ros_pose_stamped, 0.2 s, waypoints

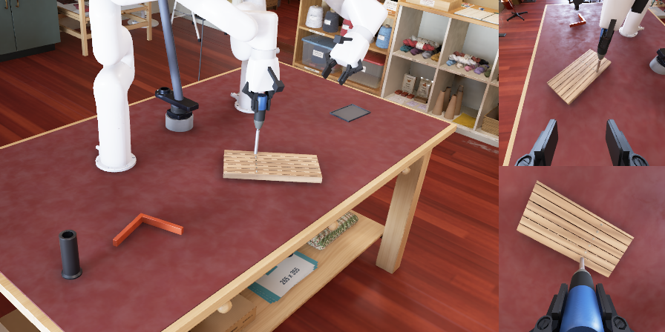R 349 21 207, 8 -4 -100, -33 -94 1, 35. L 445 283 267, -6 -70 -71, -100 9 0, 60. Camera 1329 -1255 915, -53 68 -51, 76 65 8
right_pose: {position: {x: 0.3489, y: 0.0206, z: 0.2065}, orientation: {x: 0.985, y: -0.166, z: 0.044, w: 0.014}}
right_gripper: {position: 0.0350}
left_pose: {position: {x: 0.4453, y: 0.2832, z: 0.2675}, orientation: {x: 0.625, y: -0.682, z: 0.258, w: 0.279}}
left_gripper: {position: 0.0603}

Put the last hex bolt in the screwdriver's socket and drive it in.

right_pose: {position: {x: 0.3479, y: 0.0200, z: 0.2005}, orientation: {x: 0.985, y: -0.168, z: 0.044, w: 0.007}}
right_gripper: {position: 0.0008}
